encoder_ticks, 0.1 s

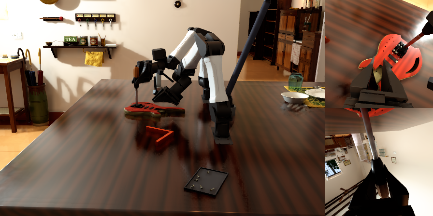R joints 28 5 133 -40 73 -3, 463 -33 913, 70 71 -13, -71 70 -1, 27. L joints 64 20 112 39 136 -106, 360 32 841, 70 21 -68, 26 -97 -3, 24. Camera 263 1599 1262, 4 -96 -28, -100 -4 1
2364,2102,3557,1595,2874,2016,27,2778,2272,3319,2488,3601,841,24

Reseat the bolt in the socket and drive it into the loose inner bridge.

2364,2102,3557,1595,2874,2016,17,2778,2272,3319,2488,3601,841,24
